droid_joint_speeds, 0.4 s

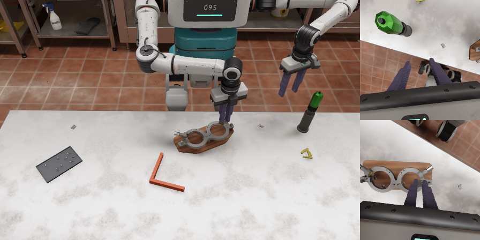R joints 77 2 -83 80 -103 94 -120, 432 60 84, -2 1 -100, -30 95 1, 14. L joints 122 77 -123 129 -85 85 74, 337 324 148, 0 0 -100, 40 -91 0, 57. Torso joints 331. Base. Camera 1245 -138 984, -67 2 -74, 2 100 0

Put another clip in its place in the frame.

[-0.02, -0.08, -0.04, -0.10, -0.01, -0.05, -0.21, 0.91, 0.00, 0.00, 0.00, 0.00, 0.00, 0.00, 0.00, 0.56, 0.000, 0.000, 0.000, 0.000]
